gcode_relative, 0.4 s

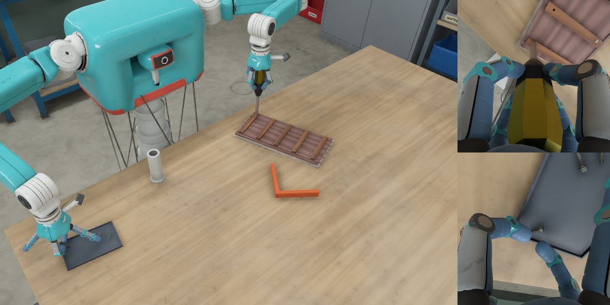R 417 -526 14, 0 0 -100, 86 -52 0, 11, tips 0 -13 111, 90 0 114, 0 12 111, -95 0 110. L 349 254 153, 1 0 -100, 100 8 1, 26, tips 0 21 120, 21 0 121, 0 -18 120, -19 0 120. Base. Camera 1157 -585 903, -55 48 -68, 66 75 0

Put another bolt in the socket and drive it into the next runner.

T1 G91 G1 X0.1 Y-0.3 Z-9.8 A0.0 B0.0 C1.4 S11.3
T2 G91 G1 X0.0 Y0.0 Z0.0 A0.0 B0.0 C0.0 S11.6
